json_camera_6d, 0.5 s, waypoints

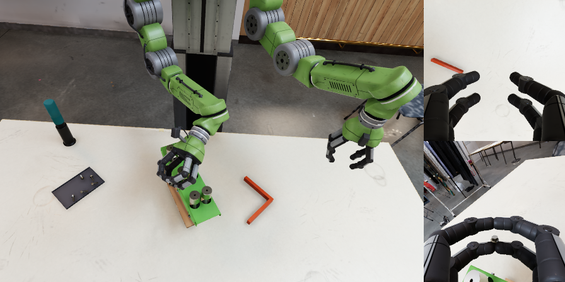R -120 119 697, -50 82 -28, -74 -23 64, 0, tips 18 -5 130, 18 5 130, -18 8 129, -18 -7 129. L 386 49 757, -7 66 75, 93 32 -20, 42, tips 18 29 147, 18 -29 147, -18 -29 146, -18 29 147. Base. Camera 1591, 7 -66 -75
{"right": {"position": [-0.120, 0.119, 0.697], "rotation": [-0.455, -0.528, -0.717, -0.735, -0.230, 0.637], "gripper": 0.000, "thumb": [0.018, -0.005, 0.130], "index": [0.018, 0.005, 0.130], "middle": [-0.018, 0.008, 0.129], "ring": [-0.018, -0.007, 0.129]}, "left": {"position": [0.386, 0.049, 0.757], "rotation": [0.366, -0.682, 0.633, 0.928, 0.315, -0.197], "gripper": 0.042, "thumb": [0.018, 0.029, 0.147], "index": [0.018, -0.029, 0.147], "middle": [-0.018, -0.029, 0.146], "ring": [-0.018, 0.029, 0.147]}, "base": [0.000, 0.000, 0.000]}

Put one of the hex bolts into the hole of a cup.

{"right": {"position": [-0.052, 0.134, 0.694], "rotation": [-0.033, -0.531, -0.847, -0.854, -0.425, 0.299], "gripper": 0.000, "thumb": [0.018, 0.003, 0.125], "index": [0.018, -0.008, 0.121], "middle": [-0.018, -0.003, 0.122], "ring": [-0.018, 0.004, 0.122]}, "left": {"position": [0.386, 0.049, 0.757], "rotation": [0.366, -0.682, 0.633, 0.928, 0.316, -0.196], "gripper": 0.042, "thumb": [0.018, 0.028, 0.147], "index": [0.018, -0.029, 0.147], "middle": [-0.018, -0.029, 0.146], "ring": [-0.018, 0.030, 0.147]}, "base": [0.000, 0.000, 0.000]}
